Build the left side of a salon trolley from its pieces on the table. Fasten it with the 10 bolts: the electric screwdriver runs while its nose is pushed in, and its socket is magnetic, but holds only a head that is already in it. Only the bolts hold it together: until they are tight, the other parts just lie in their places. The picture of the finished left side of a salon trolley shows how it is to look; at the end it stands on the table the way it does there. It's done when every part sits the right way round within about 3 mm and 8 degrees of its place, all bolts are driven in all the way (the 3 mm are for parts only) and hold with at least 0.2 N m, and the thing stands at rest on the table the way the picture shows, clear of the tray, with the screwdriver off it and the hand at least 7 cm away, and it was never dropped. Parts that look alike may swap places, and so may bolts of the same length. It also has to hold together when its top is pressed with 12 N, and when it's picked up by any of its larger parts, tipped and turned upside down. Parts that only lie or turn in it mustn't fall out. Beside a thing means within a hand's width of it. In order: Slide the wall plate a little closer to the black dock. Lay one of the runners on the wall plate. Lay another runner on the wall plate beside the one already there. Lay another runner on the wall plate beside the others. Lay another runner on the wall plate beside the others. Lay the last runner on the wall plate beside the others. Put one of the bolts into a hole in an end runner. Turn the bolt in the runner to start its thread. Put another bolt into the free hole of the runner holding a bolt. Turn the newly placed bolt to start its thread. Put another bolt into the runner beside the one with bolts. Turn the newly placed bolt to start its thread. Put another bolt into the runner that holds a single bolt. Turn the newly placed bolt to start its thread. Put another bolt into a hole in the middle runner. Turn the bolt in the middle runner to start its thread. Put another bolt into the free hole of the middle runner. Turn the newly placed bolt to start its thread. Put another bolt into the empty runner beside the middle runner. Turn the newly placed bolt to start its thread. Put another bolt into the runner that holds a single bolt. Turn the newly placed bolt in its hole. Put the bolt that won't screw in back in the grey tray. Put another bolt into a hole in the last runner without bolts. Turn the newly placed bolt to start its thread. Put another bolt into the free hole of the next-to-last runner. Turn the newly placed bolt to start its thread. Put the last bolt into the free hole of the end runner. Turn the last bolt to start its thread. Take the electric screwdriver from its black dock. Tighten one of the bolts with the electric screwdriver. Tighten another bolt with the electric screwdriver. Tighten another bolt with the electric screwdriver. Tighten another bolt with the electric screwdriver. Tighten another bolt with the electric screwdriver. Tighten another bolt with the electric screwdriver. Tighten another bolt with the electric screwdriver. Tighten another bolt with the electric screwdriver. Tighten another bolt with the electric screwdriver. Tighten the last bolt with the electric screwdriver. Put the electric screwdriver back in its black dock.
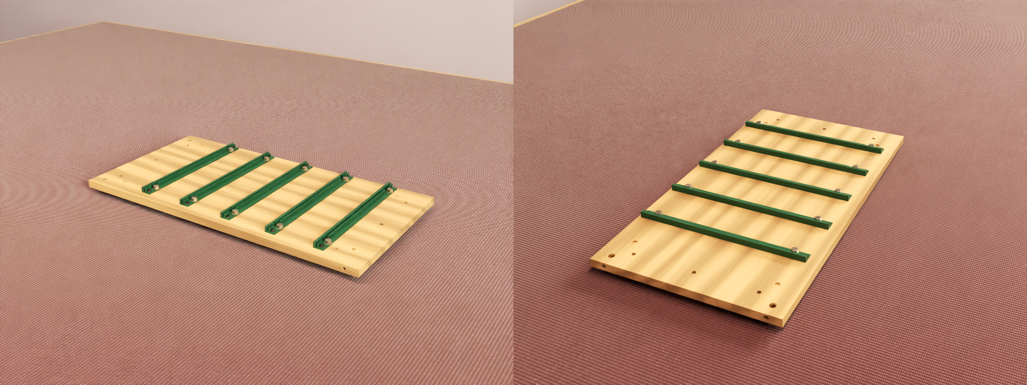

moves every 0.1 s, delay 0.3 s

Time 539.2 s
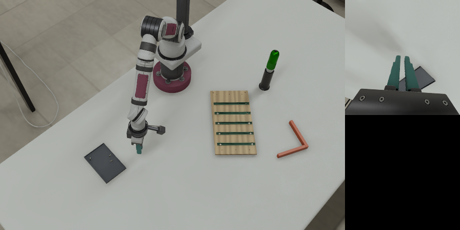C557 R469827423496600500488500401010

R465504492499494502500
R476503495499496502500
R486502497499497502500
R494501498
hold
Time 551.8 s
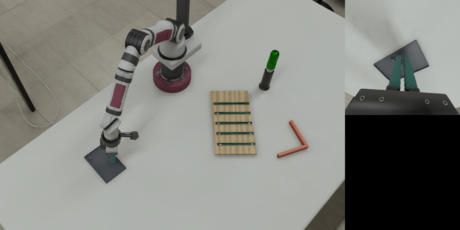C557 R448829416490599498514500401006

R534497513511474504500
R535499514512473504500
R534501515512473504500
R534501516513472504500
R534500516513471504500
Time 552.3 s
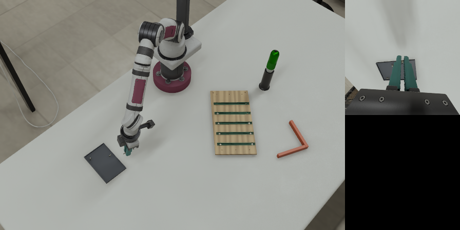C557 R463825422481598508552517416006

R533500517513471504500
R532501518513470505500
R532501518513470505500
R532500518514469506500
R531500519514468507500
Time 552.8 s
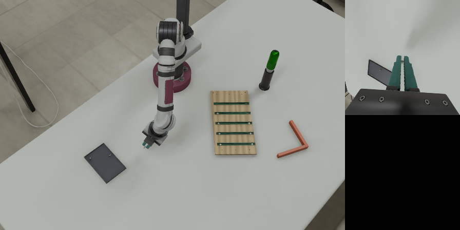C557 R481825430466593516583537460006

R531501520514468507500
R530501521514467508500
R530501521515466509500
R531501520515464510500
R531501520514464510500
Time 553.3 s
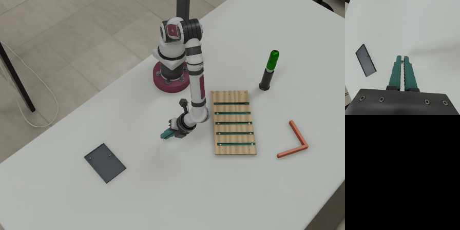C557 R497825440446583511583552521006

R531501520514463511500
R531501520514462513500
R531500520513462514500
R532500519511462514500
R533500517510462514500
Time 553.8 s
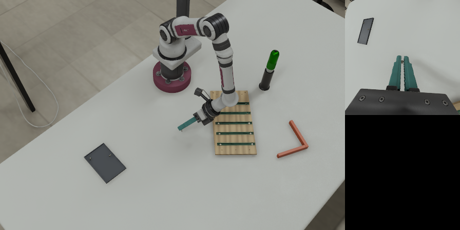C557 R513825450429569487537552577006

R533500515509463515500
R534501513507464515500
R534501511506466514500
R535502510505468513500
R535501508503470512500
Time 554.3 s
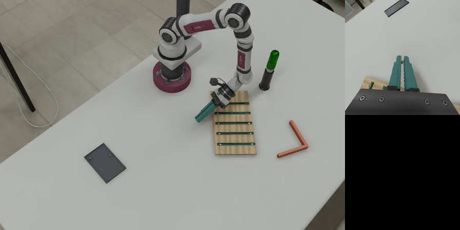C557 R530824459434555449466538586006

R536501507502472511500
R537501507501474510500
R537501507500475509500
R537500506500477509500
R536500506499478508500
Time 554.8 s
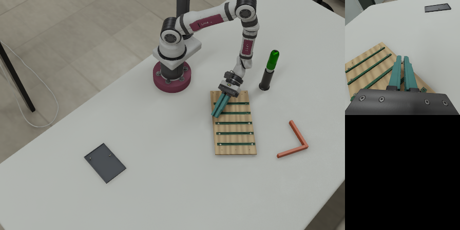C557 R549825463457546422420521556006

R536500507499479507500
R536500507498480507500
R535500507498482507500
R532500508497484506500
R527502507498486505500
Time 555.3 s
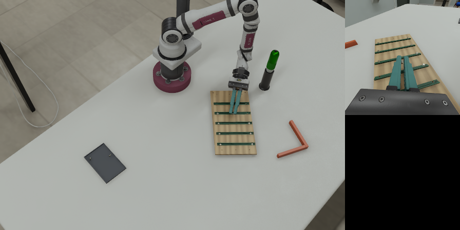C557 R568825466484540410403508521006

R520503505498489503500
R513505503499493502500
R507506501
R503504500500499501500
R500502500
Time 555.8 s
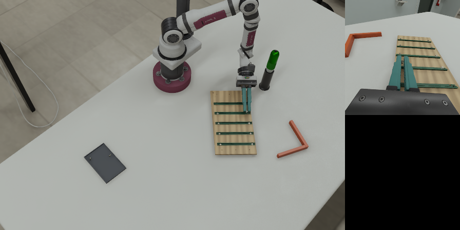C557 R580826469501536407400501499006

hold
hold
hold
hold
hold
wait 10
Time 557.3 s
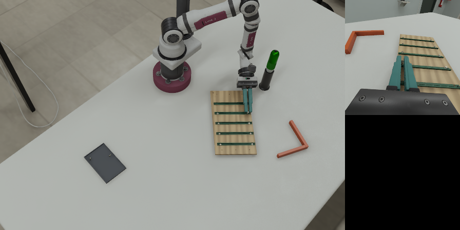C557 R581827469501536407400500498006

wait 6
R500501500
R500502501
R501502501
R501502500
hold
R500502500
hold
hold
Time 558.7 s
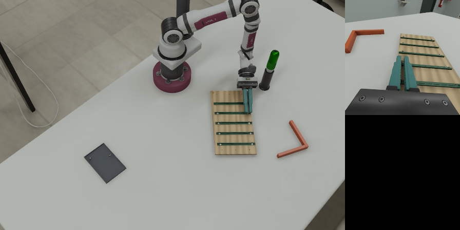C557 R581828469501536407400500498006

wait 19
R499501500
R499502499
R500503499
hold
hold
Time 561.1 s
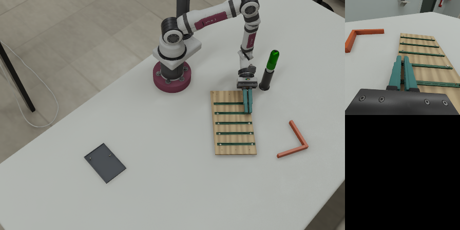C557 R581829469501536407400500498006

hold
R501501500
R500501500
R499501500
hold
R499501499
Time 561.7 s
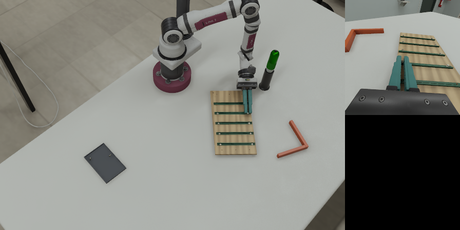C557 R581829469501536407400500499006

hold
R500501500
hold
hold
hold
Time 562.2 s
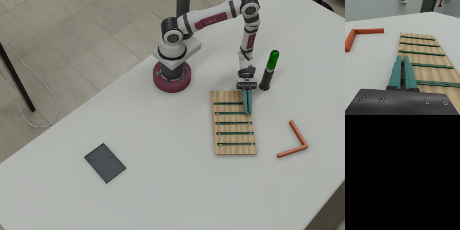C557 R581829469502536407400500498006

hold
hold
hold
hold
hold
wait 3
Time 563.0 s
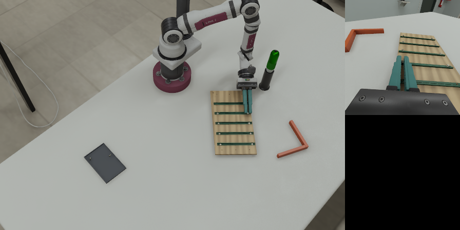C557 R581829469501536407400500498006

hold
hold
hold
hold
hold
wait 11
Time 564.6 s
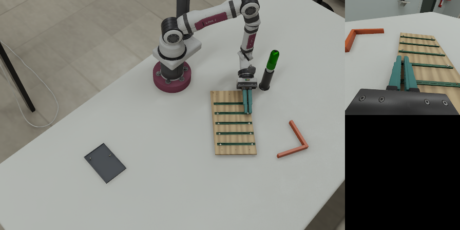C557 R581829469501536407400500498006

hold
R500500500500500500515
R500500500500500500507
hold
hold
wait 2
